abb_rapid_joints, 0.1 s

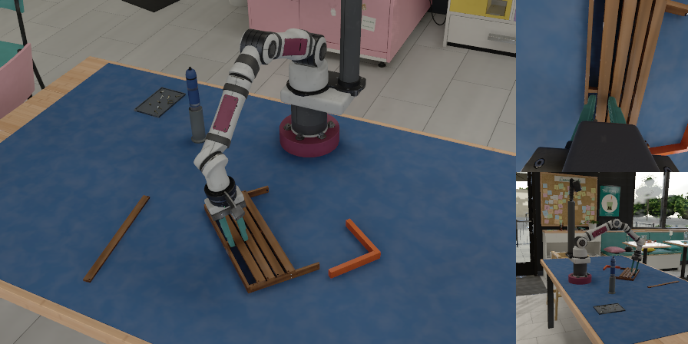R joints 0 57 72 -12 69 107, 473 29 36, -13 11 -99, -75 63 17, 23. Camera 1446 665 1130, -68 -40 -61, -46 88 -6
MoveAbsJ [-0.5,57.0,72.0,-11.9,68.8,107.4], vmax, fine, tool0;
g_MoveTo 22.6;

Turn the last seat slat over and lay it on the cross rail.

MoveAbsJ [-0.5,56.5,72.1,-12.1,69.3,107.3], vmax, fine, tool0;
